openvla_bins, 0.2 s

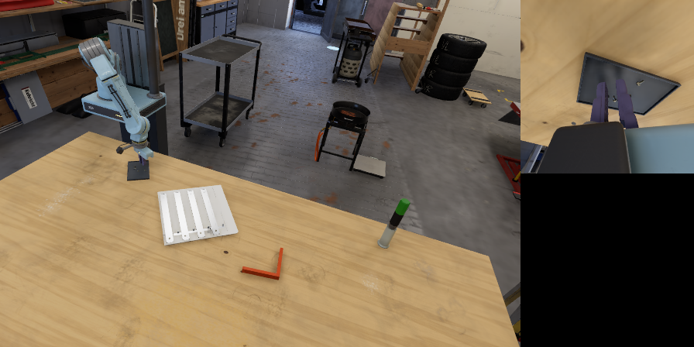R -566 -60 1505, -12 80 59, 74 46 -48, 12. Base. Camera 1691, 12 -80 -58

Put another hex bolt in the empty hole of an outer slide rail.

127 129 127 129 128 127 43 128 128 128
